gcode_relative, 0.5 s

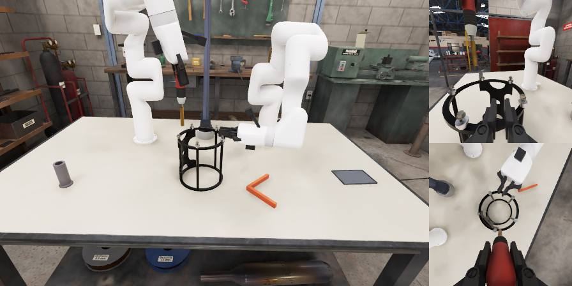R 429 -65 418, -10 23 -97, 92 38 0, 30. L 379 90 204, -18 -98 0, -98 18 -1, 12. Camera 1145 40 559, -89 1 -46, 0 100 3

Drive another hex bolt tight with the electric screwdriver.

T1 G91 G1 X42.1 Y47.7 Z-9.4 A-0.5 B-0.6 C-0.1 S0.0
T2 G91 G1 X0.0 Y-0.1 Z0.0 A0.0 B0.0 C0.0 S12.2
